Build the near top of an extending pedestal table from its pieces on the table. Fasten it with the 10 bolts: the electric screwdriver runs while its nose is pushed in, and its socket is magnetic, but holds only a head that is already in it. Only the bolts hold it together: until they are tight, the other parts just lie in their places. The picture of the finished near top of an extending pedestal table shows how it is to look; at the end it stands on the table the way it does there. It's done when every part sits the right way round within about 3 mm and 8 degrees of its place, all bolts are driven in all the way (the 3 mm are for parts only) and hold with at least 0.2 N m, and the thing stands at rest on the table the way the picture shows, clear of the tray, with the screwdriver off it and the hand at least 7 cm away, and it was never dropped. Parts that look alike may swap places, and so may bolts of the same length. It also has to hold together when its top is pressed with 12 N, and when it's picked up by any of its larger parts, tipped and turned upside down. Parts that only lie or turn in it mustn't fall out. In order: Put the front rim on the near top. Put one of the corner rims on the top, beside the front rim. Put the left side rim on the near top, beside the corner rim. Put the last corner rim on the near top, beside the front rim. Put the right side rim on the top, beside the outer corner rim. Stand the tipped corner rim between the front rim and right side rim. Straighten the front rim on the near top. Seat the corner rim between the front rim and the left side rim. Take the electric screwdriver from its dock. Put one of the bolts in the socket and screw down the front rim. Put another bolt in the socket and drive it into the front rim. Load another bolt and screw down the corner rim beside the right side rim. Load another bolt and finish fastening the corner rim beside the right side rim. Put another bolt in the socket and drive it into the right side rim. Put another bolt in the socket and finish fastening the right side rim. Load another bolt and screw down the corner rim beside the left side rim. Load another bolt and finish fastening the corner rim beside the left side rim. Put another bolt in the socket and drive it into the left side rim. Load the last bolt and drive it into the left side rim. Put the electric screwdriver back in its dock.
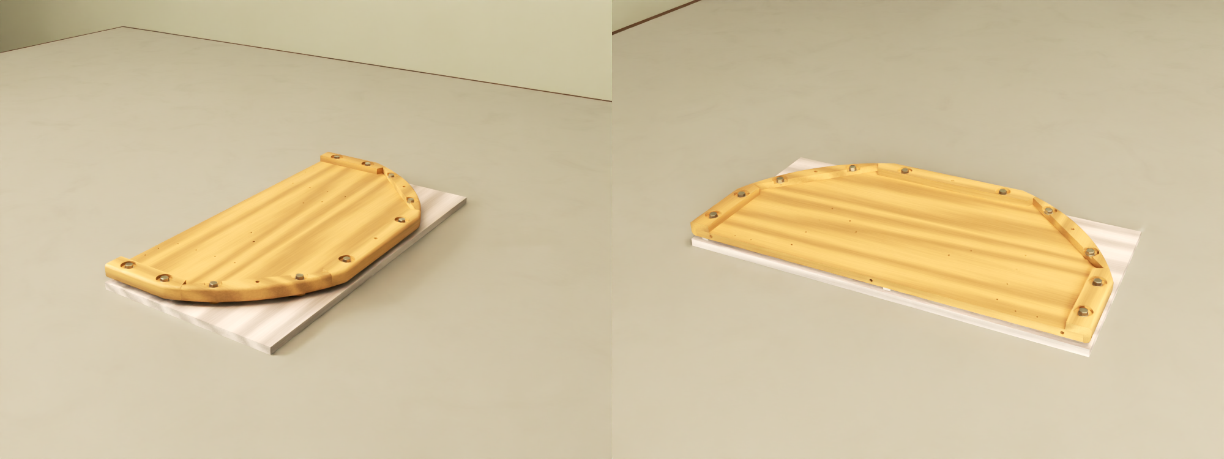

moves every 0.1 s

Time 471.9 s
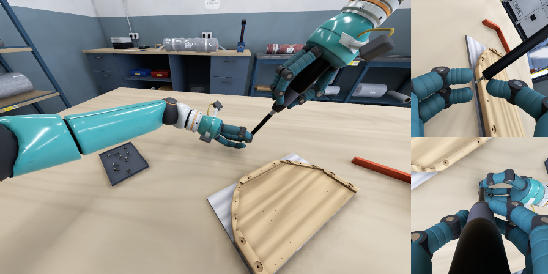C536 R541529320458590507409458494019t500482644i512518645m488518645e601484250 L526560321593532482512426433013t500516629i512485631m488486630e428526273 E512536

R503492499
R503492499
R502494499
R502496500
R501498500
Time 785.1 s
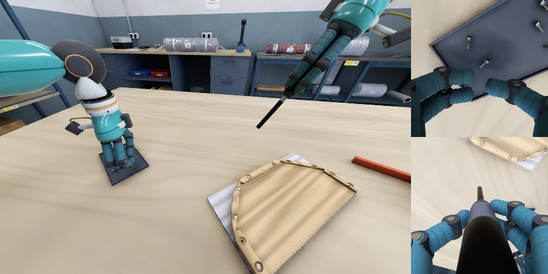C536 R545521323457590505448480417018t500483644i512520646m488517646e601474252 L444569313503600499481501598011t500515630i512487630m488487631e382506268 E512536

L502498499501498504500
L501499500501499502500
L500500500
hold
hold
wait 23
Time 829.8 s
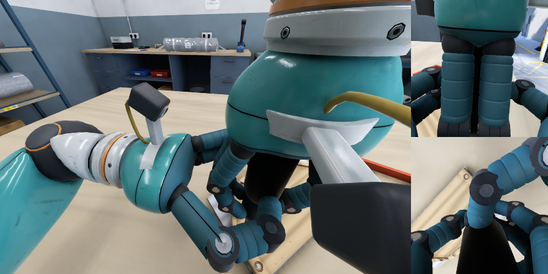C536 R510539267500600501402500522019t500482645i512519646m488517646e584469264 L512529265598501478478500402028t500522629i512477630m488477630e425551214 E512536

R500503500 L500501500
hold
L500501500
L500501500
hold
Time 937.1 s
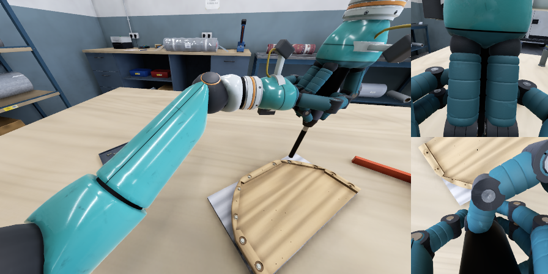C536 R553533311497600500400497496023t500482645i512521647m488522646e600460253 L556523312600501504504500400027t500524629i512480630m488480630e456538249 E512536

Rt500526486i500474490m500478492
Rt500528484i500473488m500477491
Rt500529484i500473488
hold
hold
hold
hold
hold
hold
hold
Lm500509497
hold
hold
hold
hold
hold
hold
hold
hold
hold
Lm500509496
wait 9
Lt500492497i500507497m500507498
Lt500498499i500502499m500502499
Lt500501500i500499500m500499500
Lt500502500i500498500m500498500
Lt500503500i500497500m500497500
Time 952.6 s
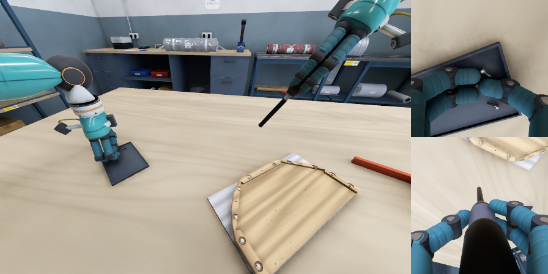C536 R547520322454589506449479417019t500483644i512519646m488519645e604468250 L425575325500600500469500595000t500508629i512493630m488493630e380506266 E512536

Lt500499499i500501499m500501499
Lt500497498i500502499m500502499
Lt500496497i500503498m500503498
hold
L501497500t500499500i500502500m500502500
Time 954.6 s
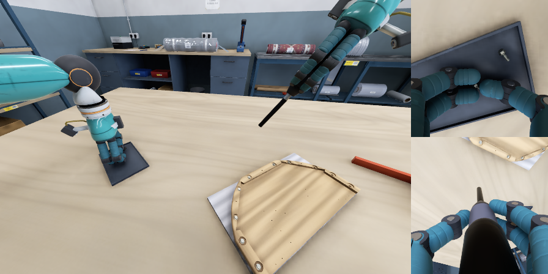C536 R547520322454589506449479417019t500483644i512519646m488519645e604468250 L431575322500600500468500595003t500511629i512491630m488491630e382508267 E512536

Lt500506501m500493501
Lt500503501i500496501
Lt500502500i500497500
hold
hold
hold
Li500501500
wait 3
Lm500499501
hold
hold
L500499500
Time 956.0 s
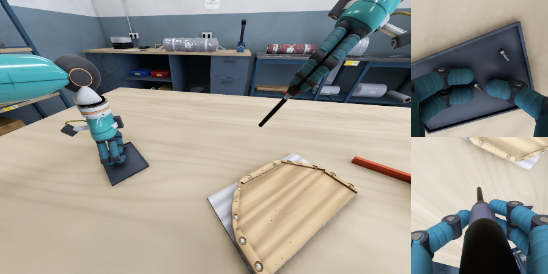C536 R547520322454589506449479417019t500483644i512519646m488519645e604468250 L431575322500600500468500595012t500516629i512486630m488486630e382508267 E512536

L500494501
L500488501500497500500
L500489502500483500500
L501494502500469500500m500501499
L501497502500460500500t500499500
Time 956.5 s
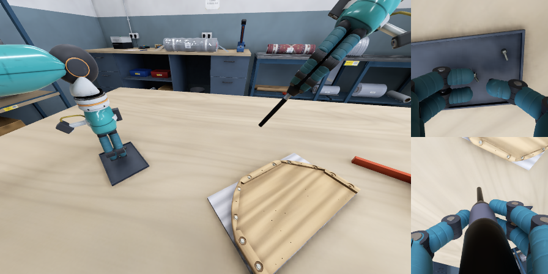C536 R547520322454589506449479417019t500483644i512519646m488519645e604468250 L431571323500600500439500580013t500516629i512486630m488486631e382507267 E512536

L501497503500456500500
L501497503500454500500e508513498
L501498503500453500500
L501498503500454500500t500498499i500501499m500502499
L501497503500456500500t500496498i500503499m500503499
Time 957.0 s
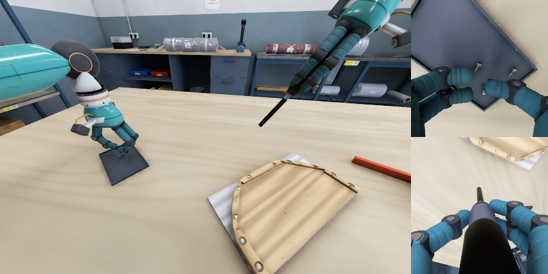C536 R547520322454589506449479417019t500483644i512519646m488519645e604468250 L432569325500600500400500504010t500514629i512486630m488487630e386513266 E512536

L501499502500461500500t500495497i500504498m500504498
L500500502500468500500t500501501i500500501m500499501
L501499502500478500500
L501499501500487500500
L500499500500494500500
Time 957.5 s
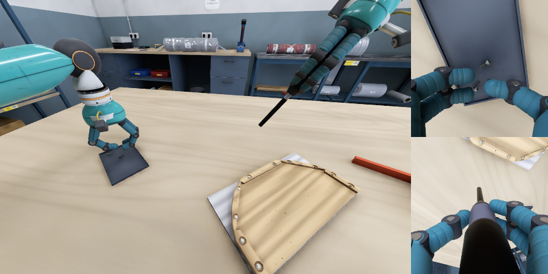C536 R547520322454589506449479417019t500483644i512519646m488519645e604468250 L432568326500600500408500460010t500514629i512487630m488487630e389517265 E512536

hold
L500500500
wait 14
L500501500
L500505499500502500500
L500509497500504500500
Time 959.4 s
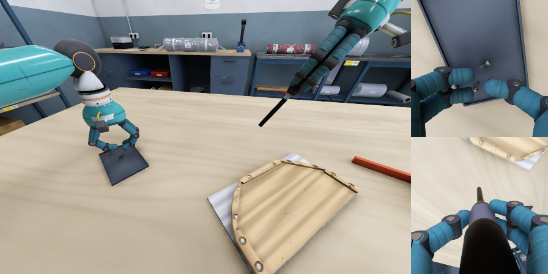C536 R547520322454589506449479417019t500483644i512519646m488519645e604468250 L432569326500600500408500460010t500514629i512487630m488487631e389517265 E512536

L499513496500505500500
L499514498500504500500
L499511499
L500507499
hold
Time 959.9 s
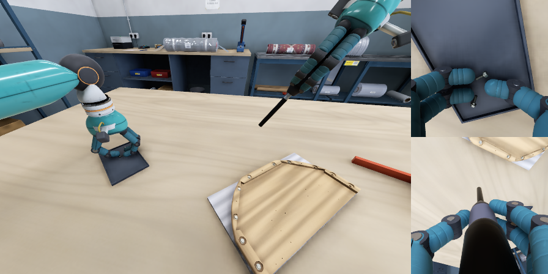C536 R547520322454589506449479417019t500483644i512519646m488519645e604468250 L432575325500600500406500466010t500514629i512487630m488487630e389518264 E512536

L500503500
hold
L500503499i500499501
hold
Lt500501501m500499501
hold
Lt500501502i500498502
Lm500499502
L500502499
L500500499
hold
Li500498501
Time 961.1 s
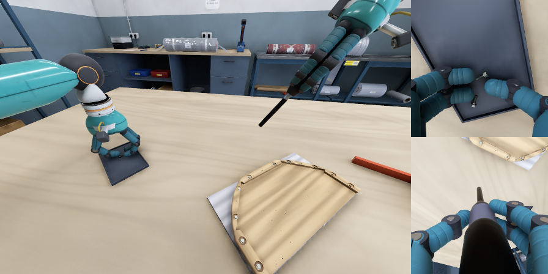C536 R547520322454589506449479417019t500483644i512519646m488519645e604468250 L432575325500600500406500466010t500514630i512487631m488487631e389518264 E512536

Lm500498501
Lt500497500i500503500m500503500
Lt500495500i500505500m500506500
hold
Lt500495500i500506500m500506500
Lt500496500i500505500m500505500
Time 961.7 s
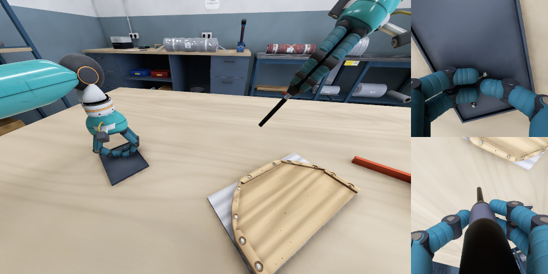C536 R547520322454589506449479417019t500483644i512519646m488519645e604468250 L432575325500600500406500466000t500509630i512491631m488493631e389518264 E512536

Lt500496500i500505500
Lt500499499i500502499m500502499
Lt500496497i500504498m500504498
Lt500494495i500506496m500506496
Lm500506497
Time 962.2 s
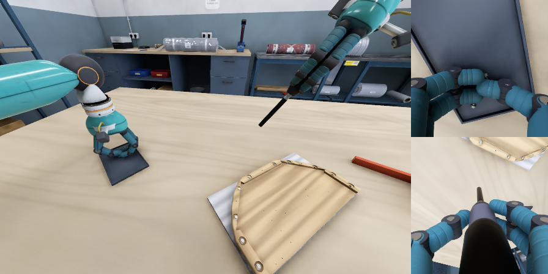C536 R547520322454589506449479417019t500483644i512519646m488519645e604468250 L432575325500600500406500466000t500506628i512496629m488498630e389518264 E512536

Lt500497498i500502499m500503499
Lt500499500i500501500m500501500
hold
hold
Lt500498499
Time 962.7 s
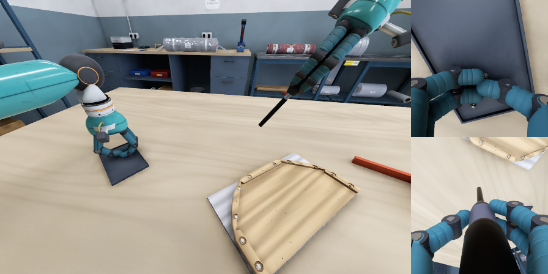C536 R547520322454589506449479417019t500483644i512519646m488519645e604468250 L432575325500600500406500466000t500506629i512496630m488497630e389518264 E512536

Lm500502499
hold
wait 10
R499501500 L500498500
R496507501 L499491500
R494511502499500500500 L502482500500499499500i500502499
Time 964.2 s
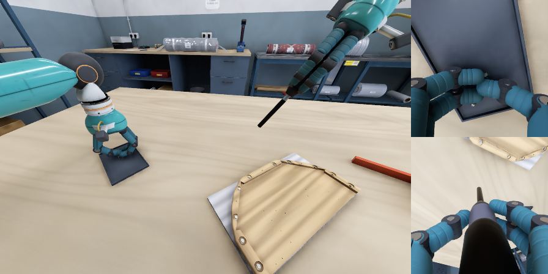C536 R546521322454589506449479417019t500483644i512519646m488519645e604469251 L431573325500600500406500466000t500506629i512496630m488498630e388518264 E512536

R494511502 L508476500499495497500
R494508501e496500503 L518477500498489493500
L531486499496480488500
L541494499493474484500
L545497499491472483500
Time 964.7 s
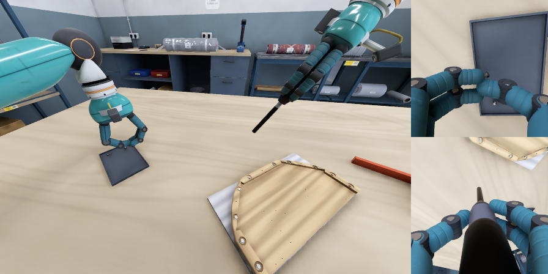C536 R544525322454589505449478417019t500483644i512519646m488519645e602470252 L445564324518598496421512440000t500506629i512496630m488498630e394521265 E512536

L546497500489472483500
L546496500487473483500
L545495500486474484500
L544495500484474484500
L543497500482475484500
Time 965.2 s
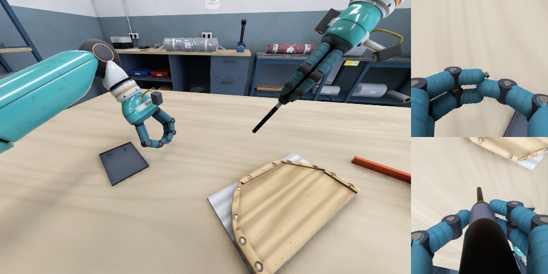C536 R544525322454589505449478417019t500483644i512519646m488519645e602470252 L469562324547588491460512409000t500506629i512496630m488498630e409529265 E512536

L542499501480477485500
L543499501479478485500
L543498500478479485500
L543498499477481486500
L543498499475483486500
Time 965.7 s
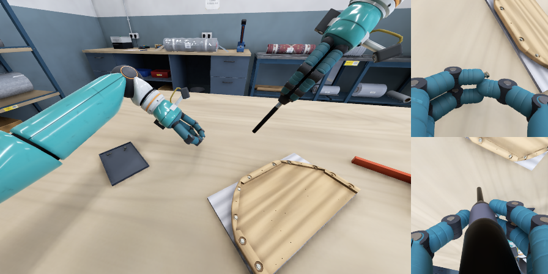C536 R544525322454589505449478417019t500483644i512519646m488519645e602470252 L496560323577562485504472404000t500506629i512496630m488498630e426534263 E512536

L542498499474484486500
L543498500473486486500
L543499499474488488500
L540501497481492491500
L532502496489496494500
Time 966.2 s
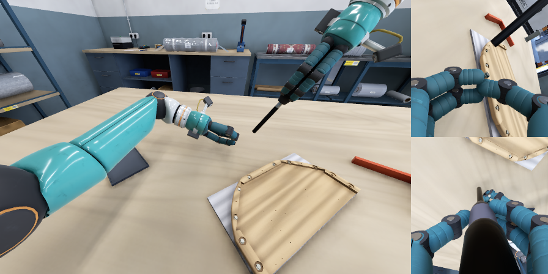C536 R544525322454589505449478417019t500483644i512519646m488519645e602470252 L520559322592534482513429430000t500506629i512496630m488498630e442534262 E512536

L521503497495498498500
L511503499
hold
L501501500
hold
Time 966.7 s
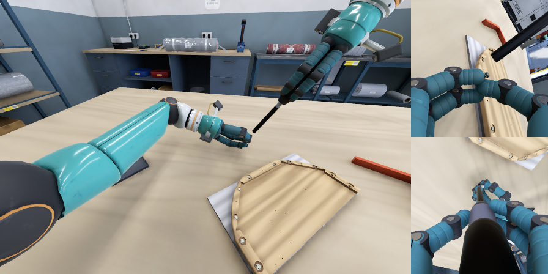C536 R544525322454589505449478417019t500483644i512519646m488519645e602470252 L526560321593532482513426434000t500506629i512496630m488498630e446533262 E512536

hold
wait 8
R500500499
R498500497
R497501495
R496502495
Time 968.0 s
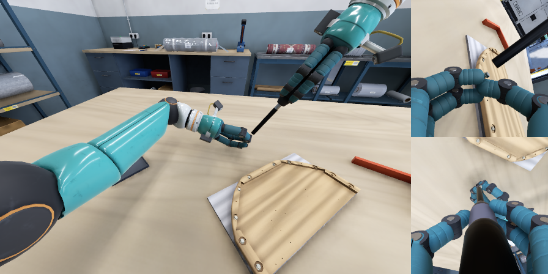C536 R543526321454589505449478417019t500483644i512519646m488519645e603470251 L526560321593532482513426434000t500506629i512496630m488498630e446533262 E512536

R497503497
R498503499
R498503500
R498502500
R499501500498503500500
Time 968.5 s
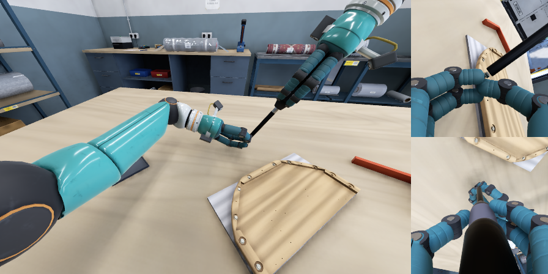C536 R542527321454589505448478417019t500483644i512519646m488519645e602471251 L526560321593532482513426434000t500506629i512496630m488498630e446533262 E512536

R500501500495510501500
R500501500491519502500
R500501500486526502500
R501500500484531503500e502495499
R501500499483535503500 L500499500
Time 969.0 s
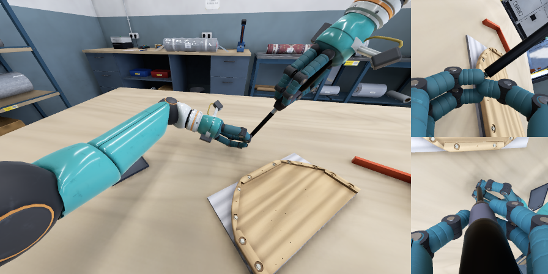C536 R542528321453588505423462448019t500483644i512519646m488519645e603471251 L526560321593532482513426434000t500506629i512496630m488498630e446533262 E512536

R501500498482537503500
R500499498482537503500
R500500499483533503500e503493498
R500500500486528502500
R500500500
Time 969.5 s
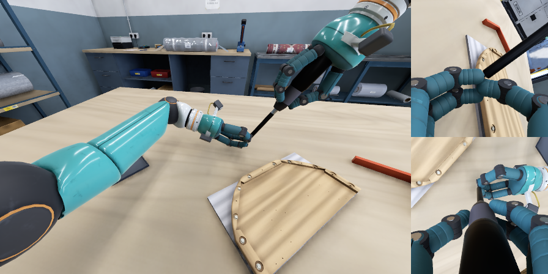C536 R542528320452587508414452518019t500483644i512519646m488519645e604468250 L526560321593532482513426434000t500506629i512496630m488498630e446533262 E512536

R500499500504494499500
R500500501512477498500
R500500501516468497500
R499499501518465497500e497503503
R499499501518464497500
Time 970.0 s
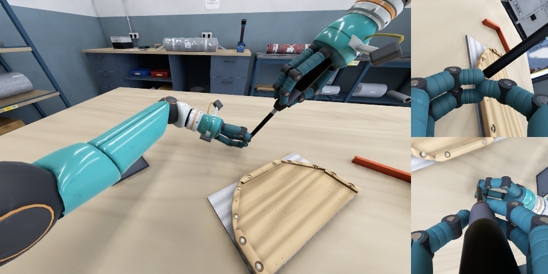C536 R542528320453588506417457465019t500483644i512519646m488519645e604470251 L526560321593532482513426434000t500506629i512496630m488498630e446533262 E512536

R499499501518464497500
R499500500519464497500
R498500500517467497500e498502502
R498499500513474497500
R499500500506489499500 L500500500
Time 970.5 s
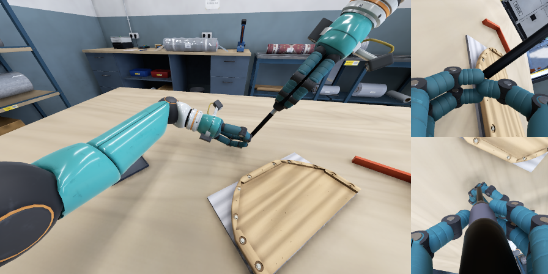C536 R541528321455589505450479416019t500483644i512519646m488519645e602472252 L526560321593532482513426434000t500506629i512496630m488498630e446533262 E512536

R500501500496508501500
R500501500489522502500
R500501500485529503500
R500501500484533503500e501495499 Lt500498499
R501501499483534503500
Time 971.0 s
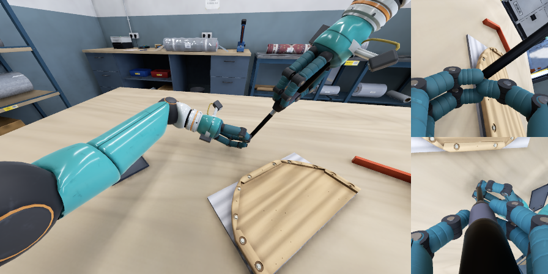C536 R541529321453588506420461455019t500483644i512519646m488519645e603471251 L526560322593532482513426434000t500505629i512496630m488497630e446533262 E512536

R500500499484532503500
R499501498486528503500
R499500499491520502500
R499500499496509501500
R499500500
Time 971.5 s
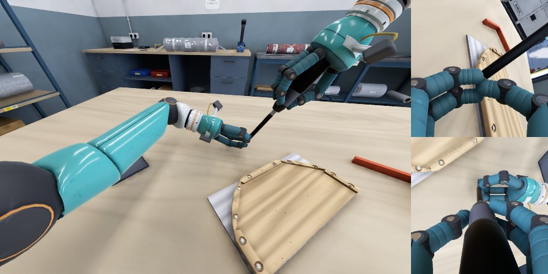C536 R541529320453588507412453494019t500483644i512519646m488519645e604470250 L526560322593532482513426434000t500505629i512495630m488497630e446533262 E512536

hold
Lt500497498i500504498m500503498
hold
Lt500496498m500504498
Lt500496497i500505497
hold
Lt500498499i500503499m500502499
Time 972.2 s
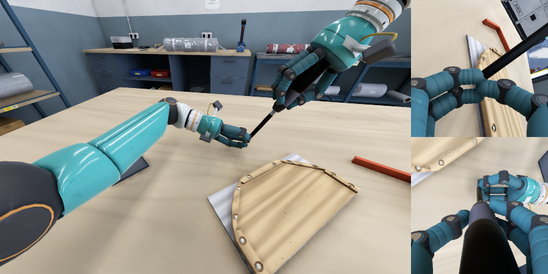C536 R541529320452588507412453494019t500483644i512519646m488519645e604470250 L526560322593532482513426434000t500505628i512496630m488498630e446533262 E512536

Lt500499500i500501500m500500499
Lt500502500i500499500m500498500
Ri500474489 Lt500503500i500497500m500497500
Lt500505500i500496500m500496500
Lt500508501i500492500m500492500
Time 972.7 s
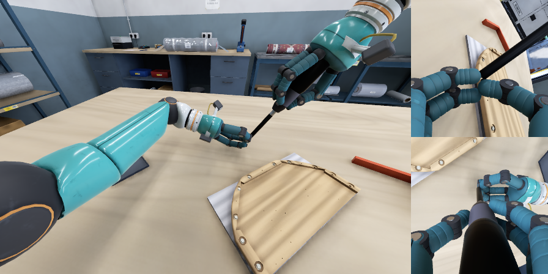C536 R541529320453588507412453494019t500483644i512519646m488519645e604470250 L526560321593532482512426434000t500508628i512492630m488494630e446533262 E512536

Lt500509501i500492500
Lt500509501m500494500
Lt500504500i500498500
Lt500499500
Lt500499500i500499500m500497500
hold
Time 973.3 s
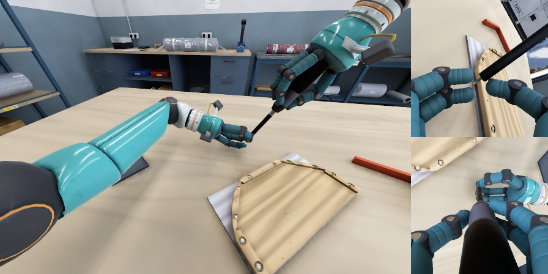C536 R541529320452588507412453494019t500483644i512519646m488519645e604470250 L526560321593532482513426434012t500515629i512486630m488486630e446533262 E512536

R501498500 Lt500501500
R502496500
R503494500e501493500
R504493500
R504493499
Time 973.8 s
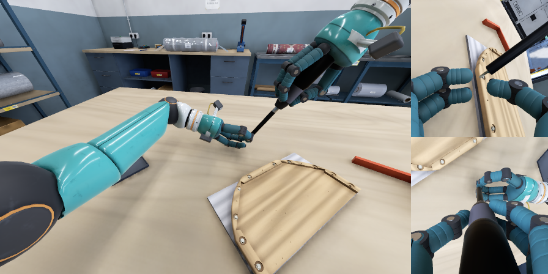C536 R542527320452588507412453494019t500483644i512519646m488519645e604468250 L526560321593532482513426434014t500516629i512485631m488485630e446533262 E512536

R502493499
R501495500
hold
hold
hold
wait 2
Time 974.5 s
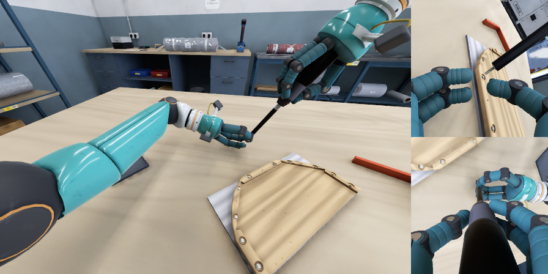C536 R543526320452588507412453494019t500483644i512519646m488519645e605467250 L526560321593532482513426434014t500516629i512485631m488485630e446533262 E512536

hold
hold
hold
hold
hold
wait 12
